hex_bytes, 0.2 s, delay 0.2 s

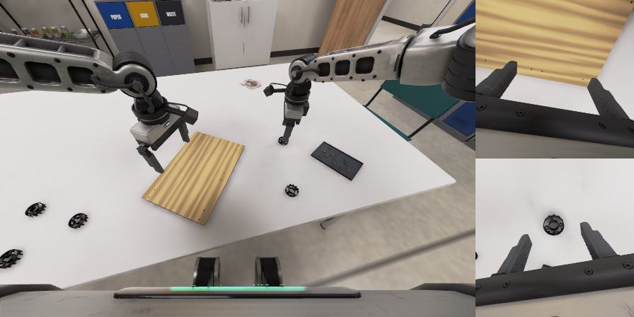R 174 390 435, 0 100 0, 18 0 98, 76. L -180 337 285, 0 100 0, -38 -1 -92, 110. Base. Head 0 52. Camera 449, 0 79 62, 100 0 0

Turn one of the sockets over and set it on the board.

7FB80480C8008008004E8800800800800800800000800800800800800
